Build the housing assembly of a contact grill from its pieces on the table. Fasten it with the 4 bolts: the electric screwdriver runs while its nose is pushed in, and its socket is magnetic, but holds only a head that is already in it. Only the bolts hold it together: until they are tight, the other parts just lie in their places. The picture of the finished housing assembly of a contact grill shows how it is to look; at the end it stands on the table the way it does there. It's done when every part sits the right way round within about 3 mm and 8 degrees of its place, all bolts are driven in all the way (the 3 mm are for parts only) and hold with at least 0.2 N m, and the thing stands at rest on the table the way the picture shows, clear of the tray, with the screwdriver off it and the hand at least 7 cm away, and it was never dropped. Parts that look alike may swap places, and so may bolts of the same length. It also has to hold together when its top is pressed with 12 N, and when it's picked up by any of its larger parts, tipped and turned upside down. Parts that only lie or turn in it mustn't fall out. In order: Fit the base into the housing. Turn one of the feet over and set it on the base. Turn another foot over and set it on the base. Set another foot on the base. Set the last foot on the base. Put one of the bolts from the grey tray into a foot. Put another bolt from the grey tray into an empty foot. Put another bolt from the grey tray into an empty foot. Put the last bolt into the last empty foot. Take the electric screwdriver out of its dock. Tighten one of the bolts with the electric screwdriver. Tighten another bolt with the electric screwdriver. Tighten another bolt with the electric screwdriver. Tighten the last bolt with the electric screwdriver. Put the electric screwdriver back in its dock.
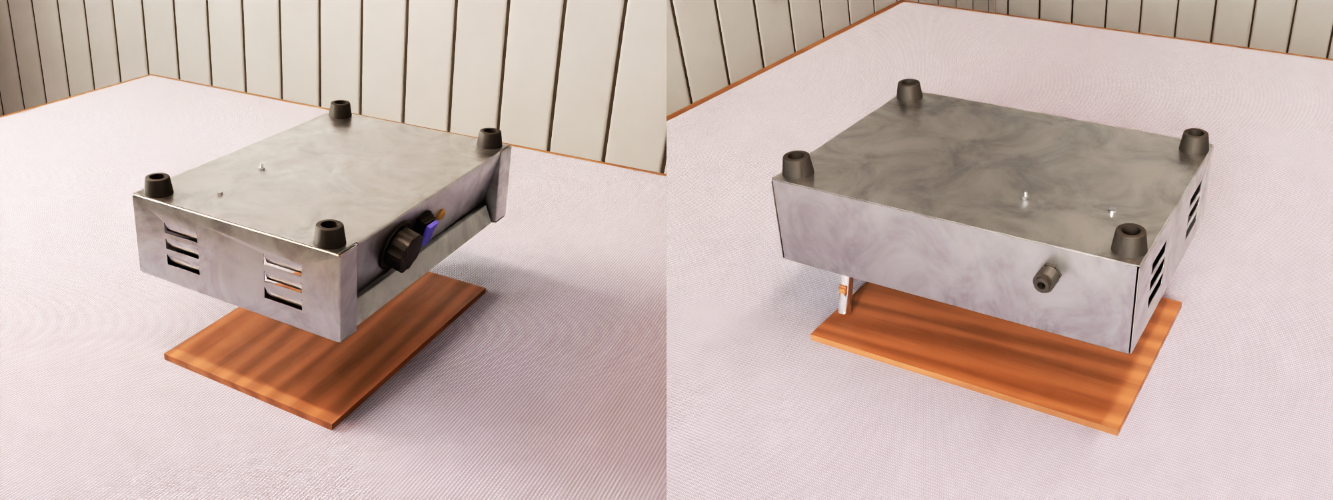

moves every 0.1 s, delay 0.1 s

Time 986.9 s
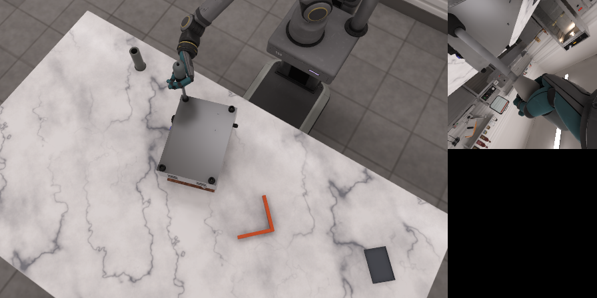C572 R460751385426509434566494425000t511539600i518536601m503525594e538704461

hold
hold
hold
hold
hold
Rm499498499
hold
hold
Rm500497497
hold
hold
Rm499498499
hold
hold
hold
Rm500497498
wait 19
R500498500
R500498501
hold
R499499502
hold
hold
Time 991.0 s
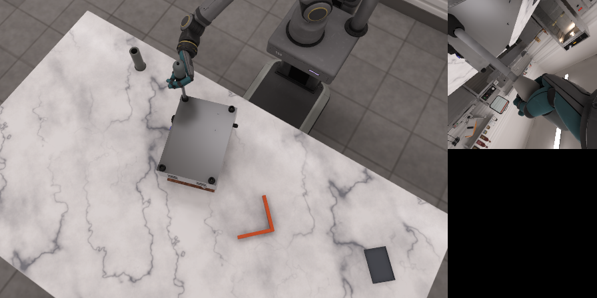C572 R460751385426509434566494425000t511539600i518536601m503525594e538703461

hold
hold
hold
hold
hold
hold
Ri496488493
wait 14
R501499501
hold
R501500501
hold
hold
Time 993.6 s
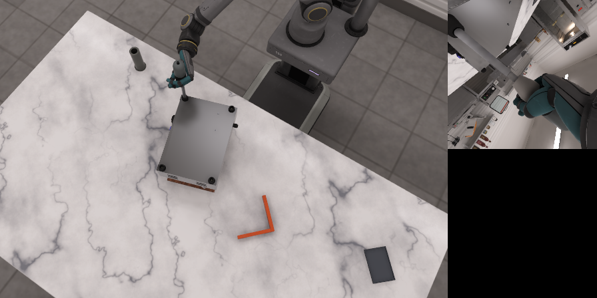C572 R460751386426509434566494425000t511539600i518536601m503525594e538703462

R500500500
hold
R500501500
hold
R500499500
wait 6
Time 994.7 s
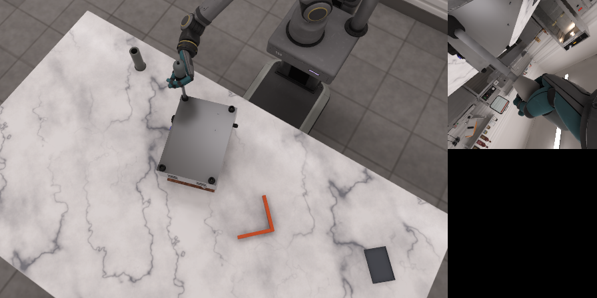C572 R460751386426509434566494425000t511539600i518536601m503525594e538703462

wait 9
R500499499
hold
R500500499
hold
R500500500
R500500500
R500501500
hold
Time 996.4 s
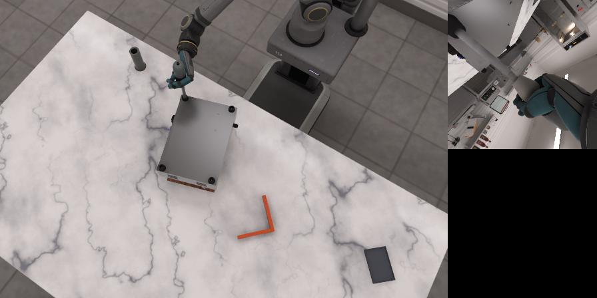C572 R460752385426509434566494425000t511539600i518536601m503525594e538704462

hold
R500500500
hold
hold
R500500500
hold
hold
hold
R500499500
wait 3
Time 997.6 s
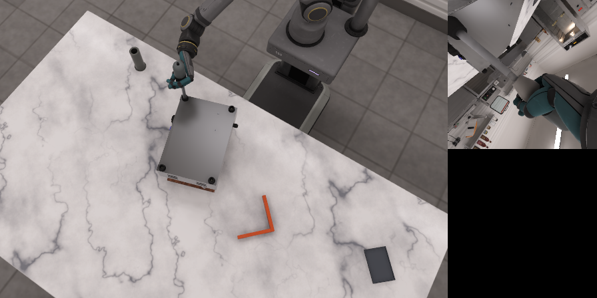C572 R460752385426509434566494425000t511539600i518536601m503525594e538704462

hold
hold
hold
hold
hold
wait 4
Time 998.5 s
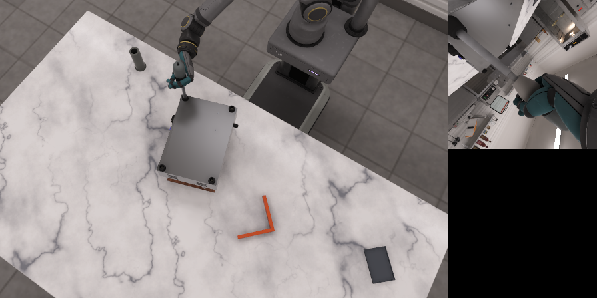C572 R460752385426509434566494425000t511539600i518536601m503525594e538704462

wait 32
Ri496487492
hold
hold
Rm499498499
hold
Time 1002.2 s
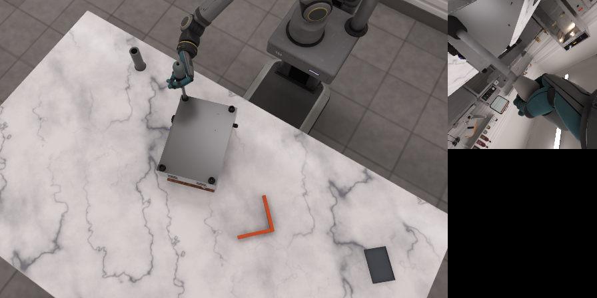C572 R460752385426509434566494425000t511539600i518536601m503525594e538704462

hold
Rm500497498
Rm500497497
R500500500
R500501499m499498498
R500502499
R500503499
hold
R499504500
R499504499
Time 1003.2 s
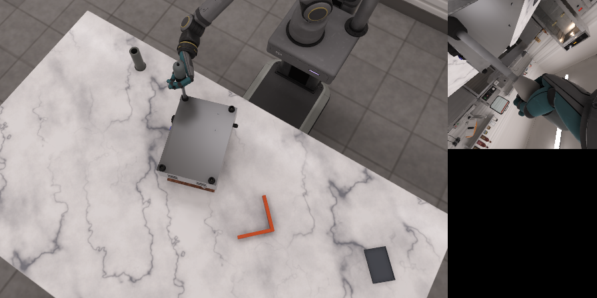C572 R460752385426509434566494425000t511539600i518536601m502525594e537704461

R499504499
R499504499
Ri496487492
hold
hold
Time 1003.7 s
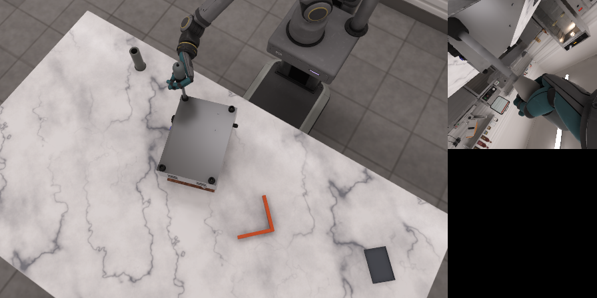C572 R460753385426509434566494425000t511539600i518536601m502525594e537704461

Rt504512495
R500504500
hold
Rt504511496
hold
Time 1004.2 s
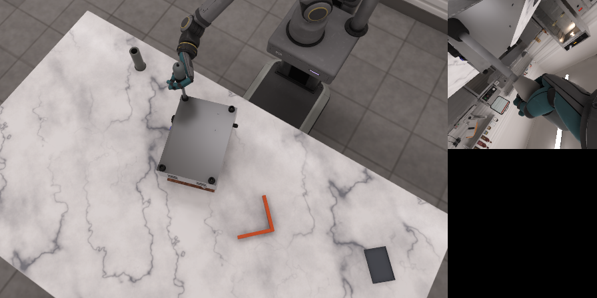C572 R460753385426509434566494425000t511539600i518536601m502525594e537704461

hold
hold
hold
hold
R499504500
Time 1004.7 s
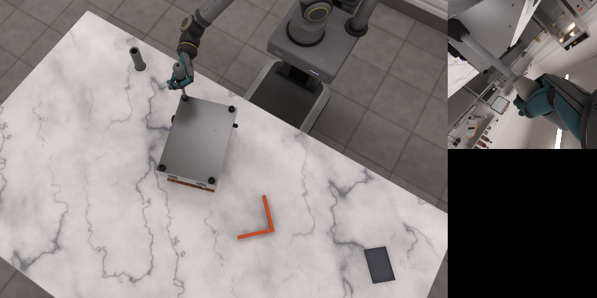C572 R460753385426509434566494425000t511539600i518536601m502525594e537704461

Rm500498499
hold
R500504500
hold
hold
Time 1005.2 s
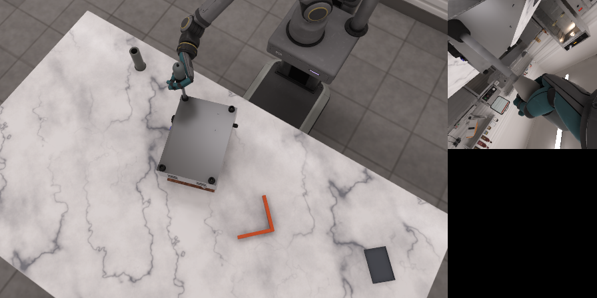C572 R460753385426509434566494425000t511539600i518536601m503525594e537705461

hold
R499504499
hold
hold
hold
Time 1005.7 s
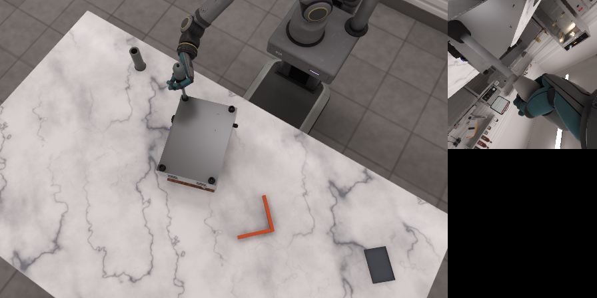C572 R460754385426509434566494425000t511539600i518536601m503525594e537705461

R500504500
hold
hold
R499504499
hold
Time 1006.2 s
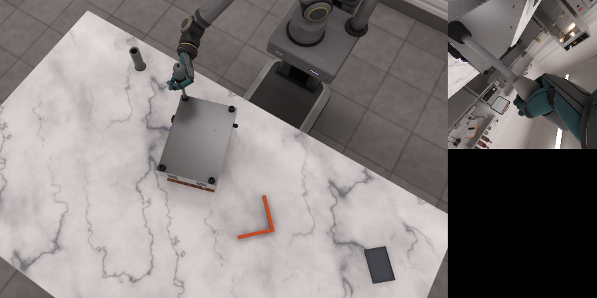C572 R460754385426509434566494425000t511539600i518536601m503525594e537705461

hold
R500504500
hold
R499504500
R499505500
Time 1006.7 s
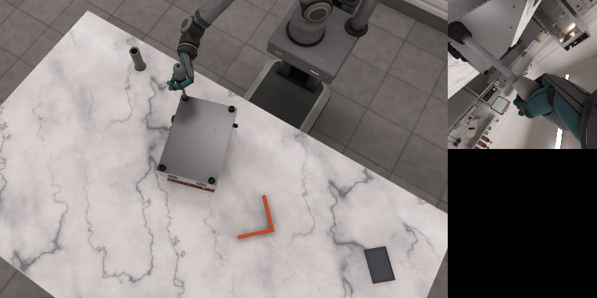C572 R460754385426509434566494425000t511539600i518536601m503525594e537705461

hold
hold
hold
hold
hold
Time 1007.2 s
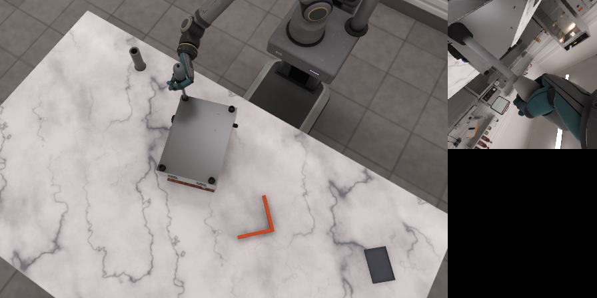C572 R460755385426510434566494425000t511539600i518536601m503525594e536705461

hold
R499505500499501500500i496488493
hold
hold
Ri496487492
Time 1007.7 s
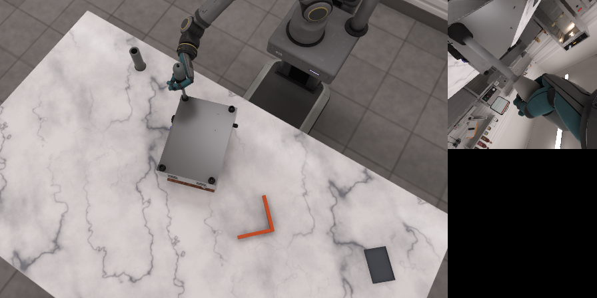C572 R460755385426510434566493425000t511539600i518536601m503525594e536705461

hold
hold
hold
hold
hold
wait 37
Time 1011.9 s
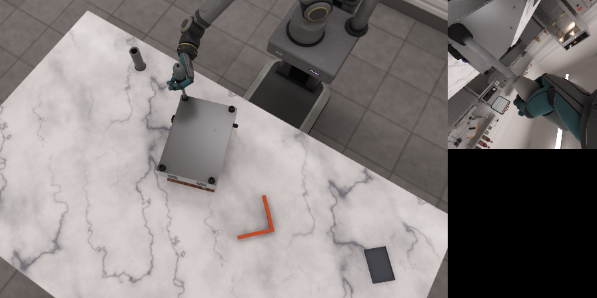C572 R460755385426510434566493425000t511539600i518536601m503525594e536705461

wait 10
R499504499
R500500499
R500495499
R500486499
R499479500
R497473502499501501500
R494477507500503501500
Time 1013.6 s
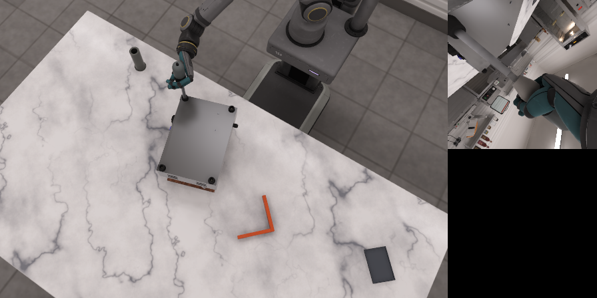C572 R460751385426509434566493425000t511539600i518536601m503525594e538703461

R485487518500506500500
R477495528500510500500
R471502535500512500500
R469506537500513500500
R468508538500514500500
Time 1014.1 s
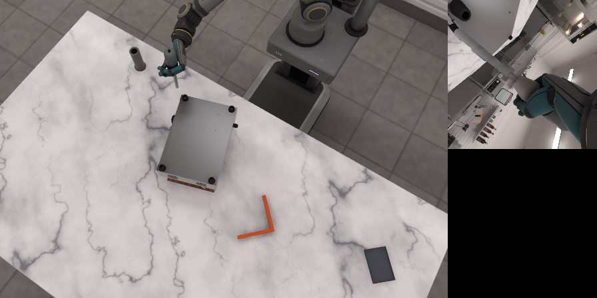C572 R452745394419508442557493418000t511539600i518536601m503525594e540702464

R468508538500514499500
R468508537500514500500
R468508538501514500500
R468508538501514500500
R468507538500514499500
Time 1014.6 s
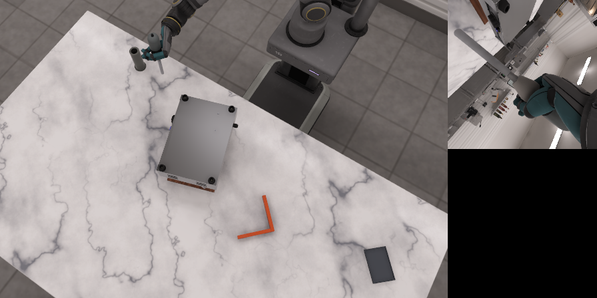C572 R437749412408508461539493408000t511539600i518536601m503525594e536705467

R467508537500514499500
R467508537500514500500
R468509537500514500500
R468508538500514500500
R468508538500515499500
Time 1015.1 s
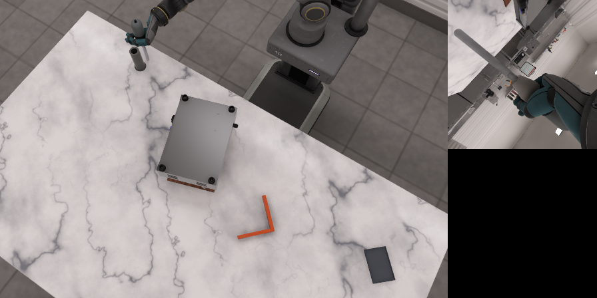C572 R421753431402508482518493402000t511539600i518536601m503525594e531711470

R468508537500514499500
R470509533500513500500
R474509529500511500500
R483509519500508500500
R492508510
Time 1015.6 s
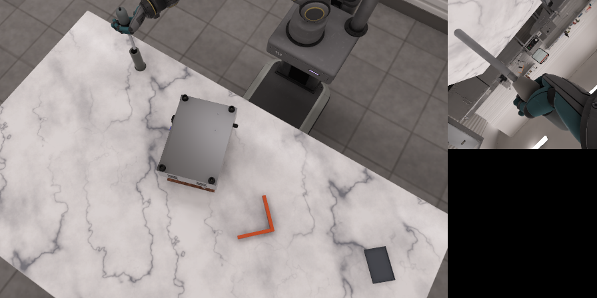C572 R407758448400508502497493400000t511539600i518536601m503525594e525719473

hold
hold
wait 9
R501499499500500499500
hold
hold
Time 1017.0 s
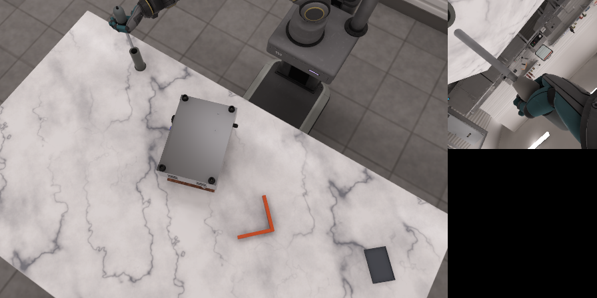C572 R405760450401508506494493400000t511539600i518536601m503525594e524721473

R500499500
Rm500499499
hold
hold
Rm500499500
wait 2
R500501499
R500504499500500498500
R499511499
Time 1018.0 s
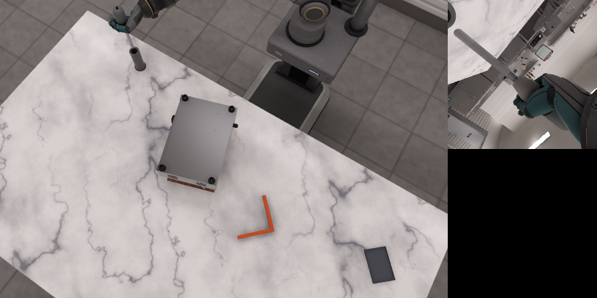C572 R405761451401509506494493400000t511539600i518536601m503525594e524721473

R499519499
R499527499
R500532499
R501535499500500499500
R501536499
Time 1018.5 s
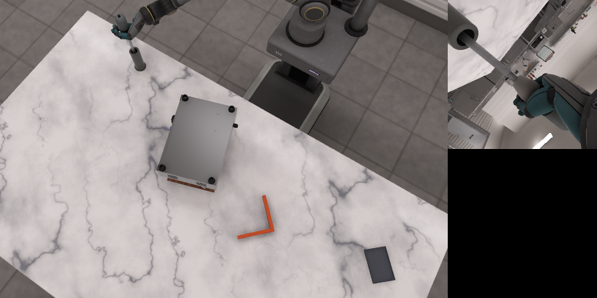C572 R404772450401510506494493400000t511539600i518536601m503525594e521727474

R501536499
R501534500
R502528500
R501519500
R501511499m500498499e498508496
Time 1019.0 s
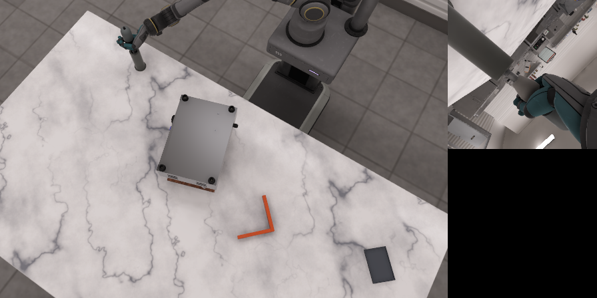C572 R404786450401511506494493400000t511539600i518536601m503525594e518737475

R501507499
R501505499
R500504500
R500503500
hold
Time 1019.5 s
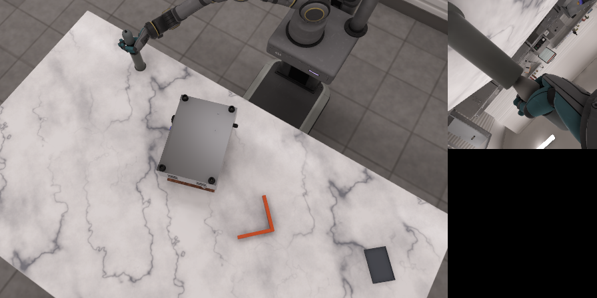C572 R404791450401510506494493400000t511539600i518536601m503525594e517740474

hold
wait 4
R501500499
R501502499
R500504500
R500504500
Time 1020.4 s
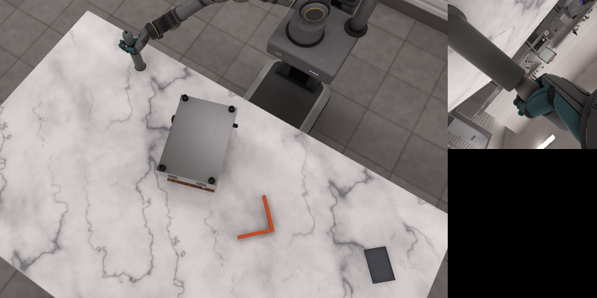C572 R404792450401511506494493400000t511539600i518536601m503525594e517740474

R500503500
hold
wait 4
Ri497488493
R500500500t502505498i498494497m500499500
Rt500499500i501500500m500501500
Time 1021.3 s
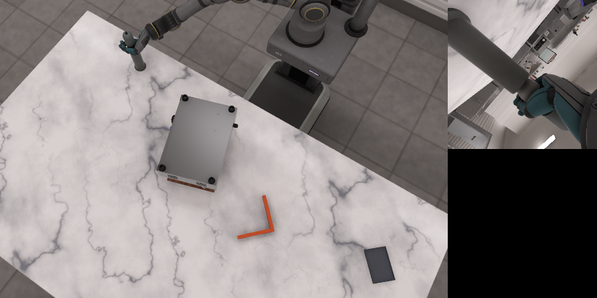C572 R404793450401511506494493400000t511539600i518536601m503525594e517742474

Ri500501500
Rt499498500i499501499m500502500
Rt499497500i499501499m501503501
R500499499t500495501i500502500m501505502
Rt500484504i501513503m502521508
Rt501471505i502523503m501535510
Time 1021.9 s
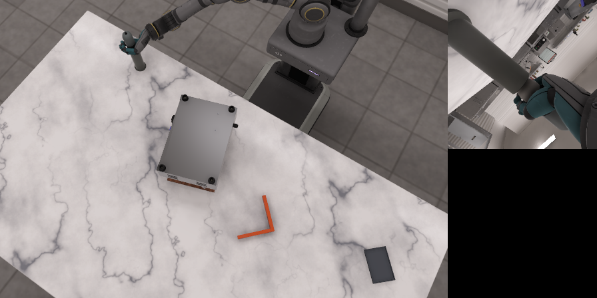C572 R404793450401511506494493400000t511538599i519539601m503526593e517742474

Rt501460504i500526503m501547510
Rt500465501i500525501m500532506
Rt500479500i499520501m500523502
Rt500491500i500514500m500512501
Rt500500501
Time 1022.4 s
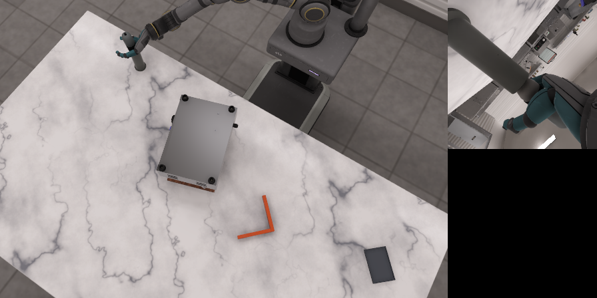C572 R404793450401511506494493400063t513497604i520573605m505573605e517742474

Rt500503501
hold
Rt500502500
hold
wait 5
R504500499
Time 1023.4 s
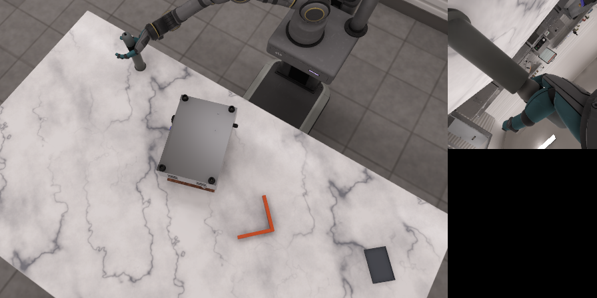C572 R404793450401511506494493400069t513498605i520580605m505580605e517742474

R510500499
R519499499
R528500498
R535499497
R538499497
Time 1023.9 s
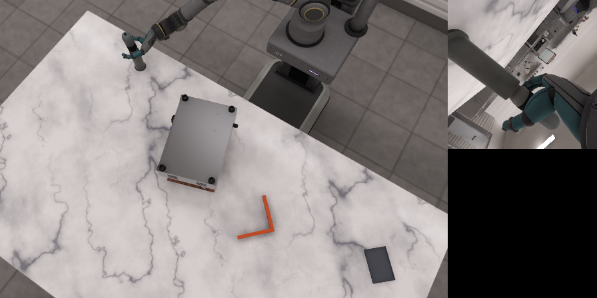C572 R412793450401511506493493400069t513498605i520580605m505580605e518736475

R538499497
R537499498
R531494498
R523485498
R513475499
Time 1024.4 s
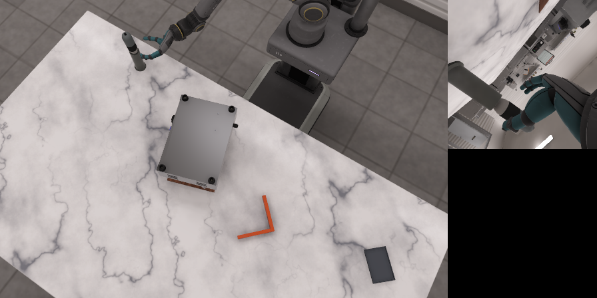C572 R428792449401511506493493400069t513498605i520580605m505580605e523724477

R506468499
R501468499
R499474499
R499484500
hold
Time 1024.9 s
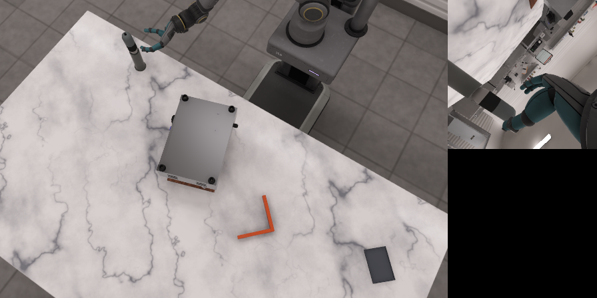C572 R431780449401511506494493400069t513498605i520580605m505580605e529714476

R500497500
hold
hold
hold
hold
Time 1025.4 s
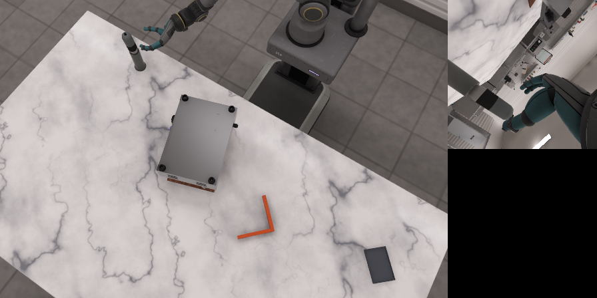C572 R430778449401511506494493400069t513498605i520580605m505580605e530713476

hold
hold
hold
hold
hold
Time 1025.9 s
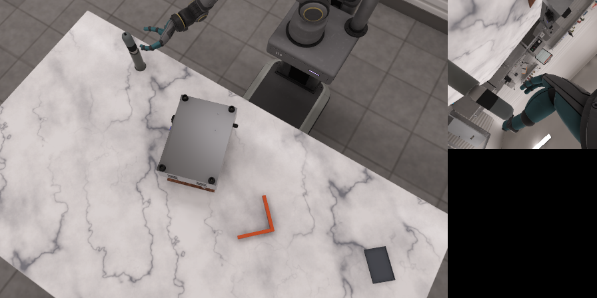C572 R430778449401511506494493400069t513498605i520580605m505580605e530713476

done
